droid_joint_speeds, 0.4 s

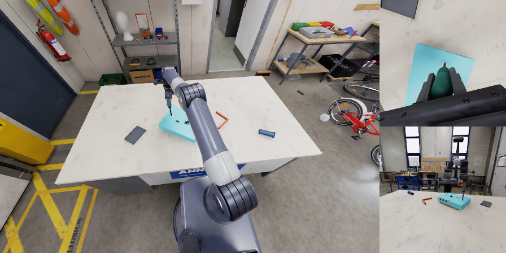R joints -17 74 25 8 80 105, 699 230 215, -1 15 -99, 100 1 -1, 31. Torso joints 586. Base. Head -6 54. Camera 14 147 842, 58 -6 -81, -10 -99 0

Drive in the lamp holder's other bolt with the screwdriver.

[0.00, -0.06, -0.02, 0.00, 0.08, 0.01, 1.00, 0.000, 0.000, 0.000, 0.000, 0.00, 0.00]
